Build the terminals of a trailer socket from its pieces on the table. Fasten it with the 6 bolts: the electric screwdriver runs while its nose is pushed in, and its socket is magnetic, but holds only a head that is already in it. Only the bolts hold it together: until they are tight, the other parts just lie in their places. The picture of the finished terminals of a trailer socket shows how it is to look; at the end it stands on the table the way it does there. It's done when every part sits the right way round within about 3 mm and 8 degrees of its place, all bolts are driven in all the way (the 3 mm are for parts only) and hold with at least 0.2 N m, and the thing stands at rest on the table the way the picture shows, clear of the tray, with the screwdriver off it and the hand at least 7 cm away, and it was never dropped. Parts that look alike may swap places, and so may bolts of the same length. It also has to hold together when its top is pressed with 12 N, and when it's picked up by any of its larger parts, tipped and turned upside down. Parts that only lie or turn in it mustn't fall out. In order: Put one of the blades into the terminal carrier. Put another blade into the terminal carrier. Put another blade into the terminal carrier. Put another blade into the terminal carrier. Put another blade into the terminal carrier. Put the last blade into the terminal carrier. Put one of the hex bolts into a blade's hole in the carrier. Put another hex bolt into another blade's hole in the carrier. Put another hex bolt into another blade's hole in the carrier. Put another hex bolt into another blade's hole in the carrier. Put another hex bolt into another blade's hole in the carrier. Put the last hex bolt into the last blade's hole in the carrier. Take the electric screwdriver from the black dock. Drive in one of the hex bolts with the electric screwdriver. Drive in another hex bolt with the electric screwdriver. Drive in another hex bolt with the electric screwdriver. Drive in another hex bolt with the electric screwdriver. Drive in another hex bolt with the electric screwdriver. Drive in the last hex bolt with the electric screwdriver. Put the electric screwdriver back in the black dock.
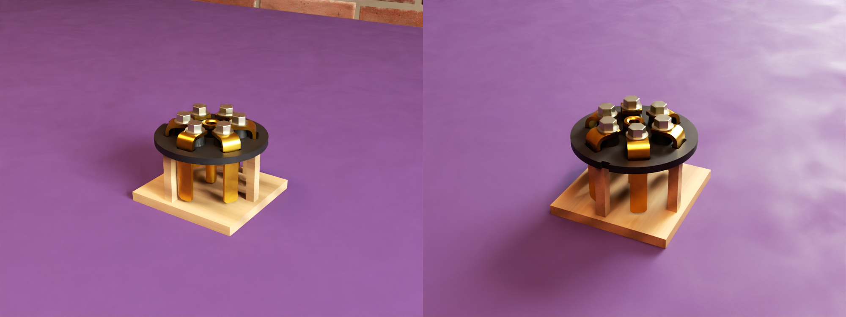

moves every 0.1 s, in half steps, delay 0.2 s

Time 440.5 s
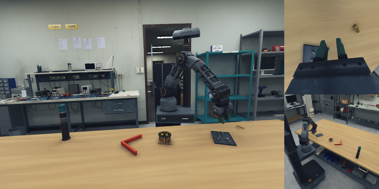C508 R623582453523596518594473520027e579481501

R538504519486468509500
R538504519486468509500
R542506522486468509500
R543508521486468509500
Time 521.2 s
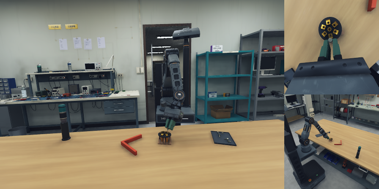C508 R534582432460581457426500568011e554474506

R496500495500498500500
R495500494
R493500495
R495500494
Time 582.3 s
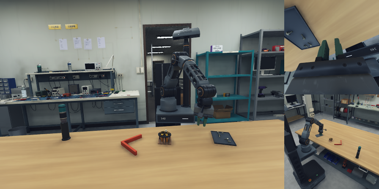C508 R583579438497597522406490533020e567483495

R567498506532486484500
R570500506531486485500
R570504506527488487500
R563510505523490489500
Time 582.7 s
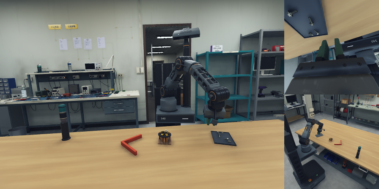C508 R597579440504589546402494521020e573492487

R550518503520492490500
R535524503514496493500
R517524503507498497500
R504520500
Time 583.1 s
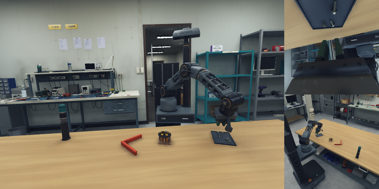C508 R611581441506579561401499512020e579503480

R500514500
R500508500
hold
hold
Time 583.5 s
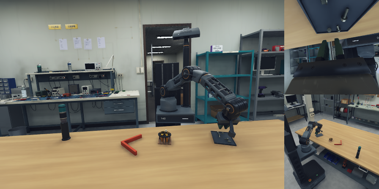C508 R613585441507577564401500511020e581507479

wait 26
R500500500500500500497
R501502502500500500507
R500504504500502500500
R500506509
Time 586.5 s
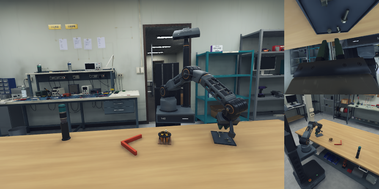C508 R613585441507577564401500511020e581507479

R501506511500502500500
R503506510500502500500
R502506508500504500500
R502508508
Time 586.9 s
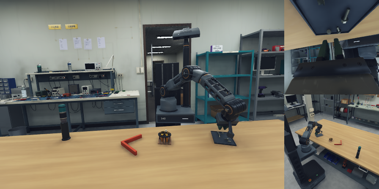C508 R613587443508577564401500512017e581506479

R501510506
R500510504500502500500
R498510501
R499512498
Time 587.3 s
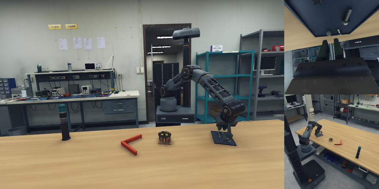C508 R614589445509577564401500514017e581506479

R500510496
R498504492
R497500490
R497502490
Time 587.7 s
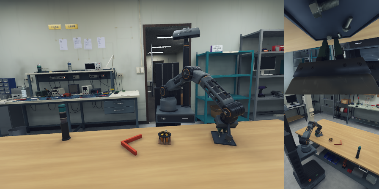C508 R613591444509577564401500515017e581507479

R498502487
R497500488
R497498490
R499500494
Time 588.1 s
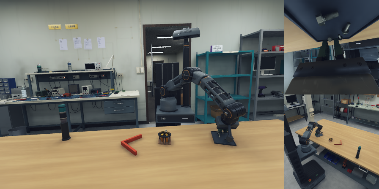C508 R613591442509577564401500515017e581509478

R500500496
hold
R499500498
hold
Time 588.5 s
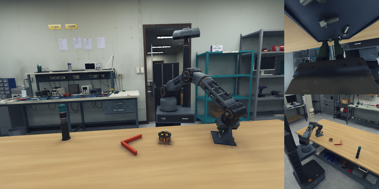C508 R613591440509577564401500515017e581510477

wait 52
R501500502
R500500504502500499497
R500500504
hold
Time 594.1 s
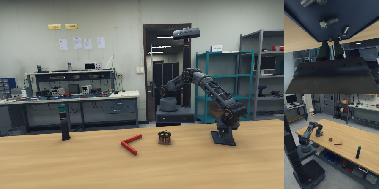C508 R613591440509577564401500515017e581511477

R500500500500500500497
R500500500500500500497
R500500500500500500497
hold
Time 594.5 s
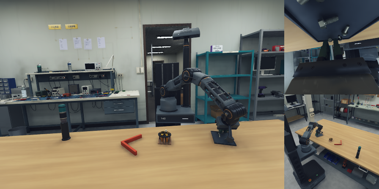C508 R613591441509576564401500515014e581510477

R500500500500500500497
hold
hold
hold
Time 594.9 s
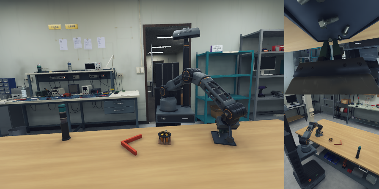C508 R613591441509576564401500515011e581510477

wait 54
R500492500
R498478501
R486470498495504504500
R472470491492510511500
R459476489490518516500
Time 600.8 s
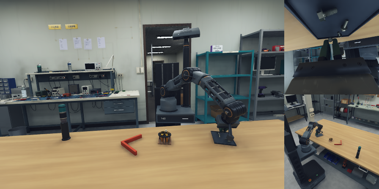C508 R612588441509576564401500515011e581509477

R451484486489522519500
R448490485486524522500
R451492486486524522500
R455494489486524522500
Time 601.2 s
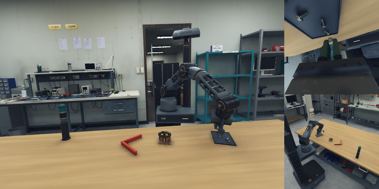C508 R603584438508582556405490529011e576502480

R455496489484524523500
R456496488484524523500
R459496489485522520500
R462498490485522520500
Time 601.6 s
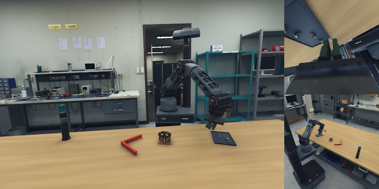C508 R593583435503589545415478548011e572496483

R462496490484524523500
R462496490484524523500
R462496490485524520500
R462496490485524520500
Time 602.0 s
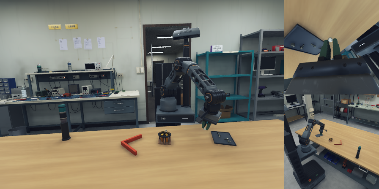C508 R585582433495594535429472565011e569492485

R462496490486524522500
R463496491486524522500
R462496490484524523500
R462494490484524523500
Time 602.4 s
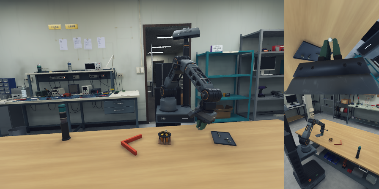C508 R576581430486595527447470579011e567489487

R463496491486524522500
R460496490486524522500
R460494490485524520500
R460494490484524521500
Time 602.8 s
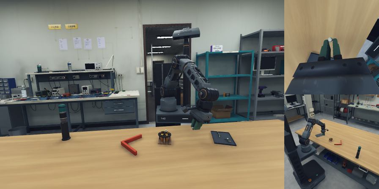C508 R568580428474595520467472590011e566488489

R458494491484524523500
R457494489486524522500
R455494489486524522500
R453494489486524522500
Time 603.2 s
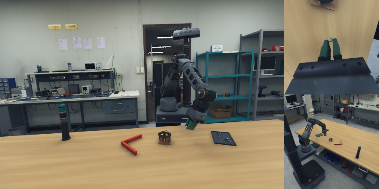C508 R559579426462591515489480597011e565487489

R451496490486524522500
R449498491485522520500
R450500493486518518500
R457504494490516516500
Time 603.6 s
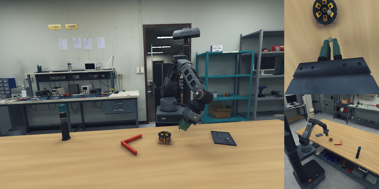C508 R549578423450586513509490599011e563489488

R465508497493512512500
R472512498495508509500
R480514501
R489512501
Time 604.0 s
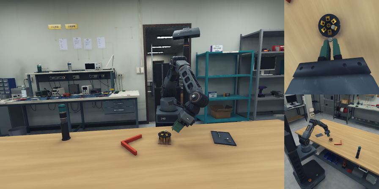C508 R540579422443581513521499598011e561490486

R495508503
hold
hold
hold
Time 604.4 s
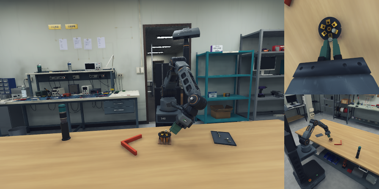C508 R538582423442581513522500598011e560491485

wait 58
R498500501
R496500500
R494500501
R491502500499500498500
R489502501
R490500503
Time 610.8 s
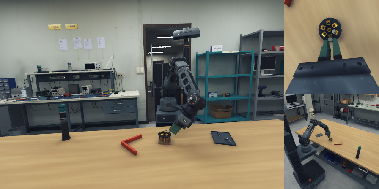C508 R537582423442581513522499598011e560491485

R494500501
R496500500
R496500500
hold
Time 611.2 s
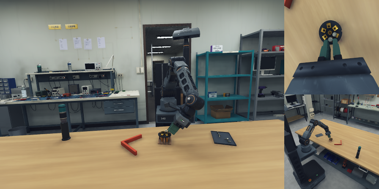C508 R535582423443581513522500598011e559491485

hold
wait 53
R500500500500502500500
R500502500
hold
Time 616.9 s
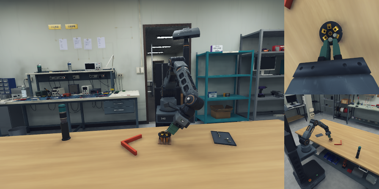C508 R534582423443581513521500598011e558491485

R500502500
R500504500
hold
R500502500
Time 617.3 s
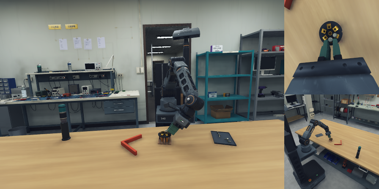C508 R534582423443581513522500597011e558491484

R500502500
R498504501
R498504501
R498504501
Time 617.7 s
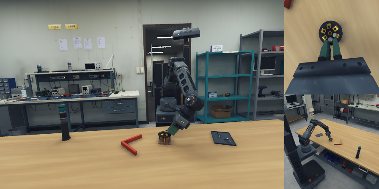C508 R534583423443581513522500597011e558492484

R500504500
R500506500
hold
hold
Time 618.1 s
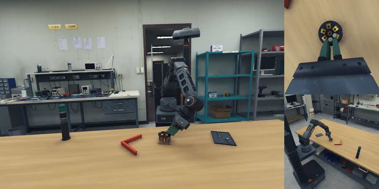C508 R534584423443581513522500597011e558492484

hold
hold
hold
hold
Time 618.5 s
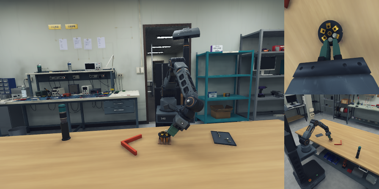C508 R534584423443581513522500597011e558492484

hold
hold
R500500500500500500504
hold
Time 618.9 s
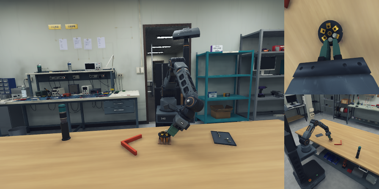C508 R534584423443581513522500597011e558492484

hold
hold
hold
hold
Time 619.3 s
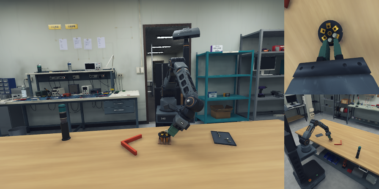C508 R534584423443581513522500597015e558492484

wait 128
R506492499
R516482497500502500500
R530478497495506498500
R539482499488512494505
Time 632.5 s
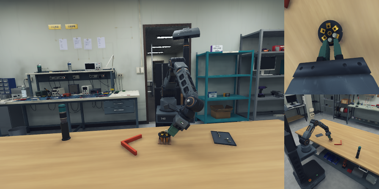C508 R535584423443581513522500597015e559492484

R547488502482520491500
R552492502479524488500
R550496503476526487500
R546498503476526487500
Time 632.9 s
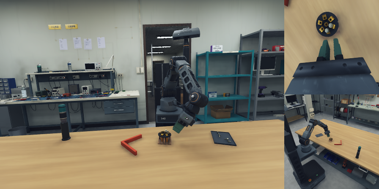C508 R543580423447584512531506595016e561489486

R544500503476526487500
R543500502476526487500
R539500503478526486500
R537500502478526486500
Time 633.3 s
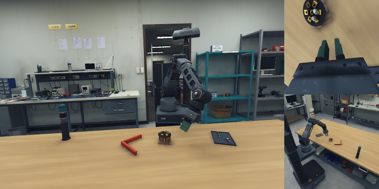C508 R553579423457590505550519585020e563486490

R537500502477526489500
R536500501477526489500
R536500501476524487500
R534500501476524487500
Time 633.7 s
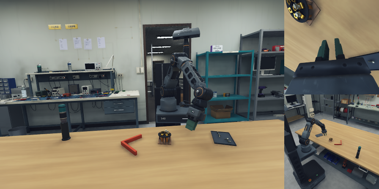C508 R561579424466594497568527569020e565483493

R534500501476526487500
R534500501478526486500
R534498501476526487500
R534498501477526489500
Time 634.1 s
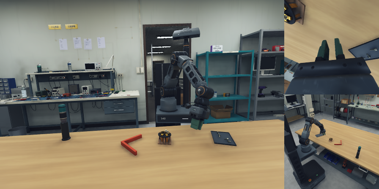C508 R569580424473595486582530549020e566481497

R534500501477526489500
R534500501476526487500
R534498501476524487500
R534498501476524487500
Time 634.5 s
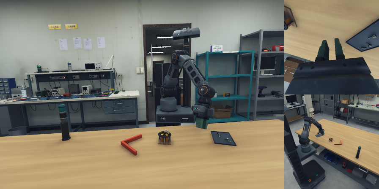C508 R576579425478594474592529526020e568479500

R536498501476526487500
R537498502479526488500
R538498502479526488500
R538500502476526487500
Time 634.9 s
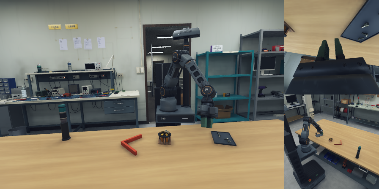C508 R584579425480590461597523504020e570478503

R541502502476526487500
R543502502476526487500
R541506502479524488500
R538512504482522491500
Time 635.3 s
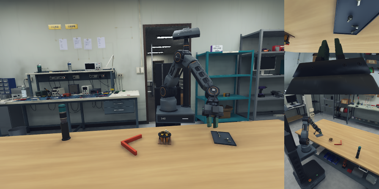C508 R592579425480584450597513482020e575478504

R529516501485516492500
R521518501488512494500
R509520500494508496500
R504520500
